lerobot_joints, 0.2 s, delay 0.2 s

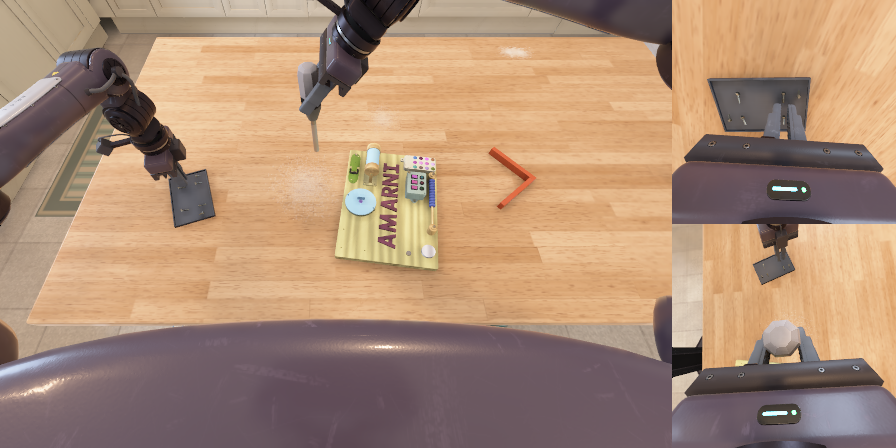R joints 104 22 -100 79 -54 30 69, 565 50 271, 0 57 -82, 100 0 0, 34. L joints 69 45 -77 57 -80 -11 23, 563 379 35, -1 0 -100, 97 24 0, 9. Torso joints 708. Base. Head 0 62. Camera 122 1 640, 46 0 -89, 0 -100 0
{"right_j1.pos": 103.7, "right_j2.pos": 22.4, "right_j3.pos": -99.9, "right_j4.pos": 79.4, "right_j5.pos": -54.5, "right_j6.pos": 29.6, "right_j7.pos": 68.7, "right_grip.pos": 31, "left_j1.pos": 68.9, "left_j2.pos": 45.2, "left_j3.pos": -76.6, "left_j4.pos": 56.5, "left_j5.pos": -80.1, "left_j6.pos": -11.3, "left_j7.pos": 22.5, "left_grip.pos": 8, "t1.pos": 708.1, "forward.pos": 0.0, "left.pos": 0.0, "turn_left.pos": 0.0, "pan.pos": -0.1, "tilt.pos": 62.0}

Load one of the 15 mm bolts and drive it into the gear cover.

{"right_j1.pos": 103.7, "right_j2.pos": 22.4, "right_j3.pos": -99.9, "right_j4.pos": 79.5, "right_j5.pos": -54.5, "right_j6.pos": 29.6, "right_j7.pos": 68.7, "right_grip.pos": 0, "left_j1.pos": 68.7, "left_j2.pos": 45.1, "left_j3.pos": -76.6, "left_j4.pos": 56.2, "left_j5.pos": -79.8, "left_j6.pos": -11.3, "left_j7.pos": 22.6, "left_grip.pos": 9, "t1.pos": 708.2, "forward.pos": 0.0, "left.pos": 0.1, "turn_left.pos": 0.0, "pan.pos": 0.0, "tilt.pos": 61.9}
